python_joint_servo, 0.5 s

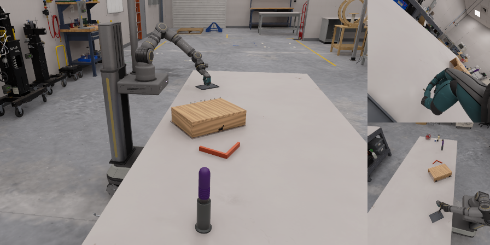R joints -81 55 -61 114 8 29 79, 470 90 44, 5 -7 -100, 63 -77 9, 0, tips 15 34 90, 16 45 91, 5 37 57. Torso joints 496. Base. Camera 663 -1843 607, -17 90 -40, 98 18 -1
arm.servo_j([-1.408, 0.962, -1.068, 1.990, 0.144, 0.502, 1.382])
arm.gripper.move(0.000)
arm.move_thumb(0.015, 0.034, 0.090)
arm.move_index(0.016, 0.045, 0.091)
arm.move_middle(0.005, 0.037, 0.057)
torso.move(0.496)
base.move(0.000, 0.000, 0.000)

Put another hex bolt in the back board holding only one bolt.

arm.servo_j([-1.214, 0.724, -1.132, 2.321, -0.108, -0.019, 0.990])
arm.move_thumb(0.015, 0.035, 0.089)
arm.move_index(0.016, 0.043, 0.090)
arm.move_middle(0.005, 0.036, 0.057)
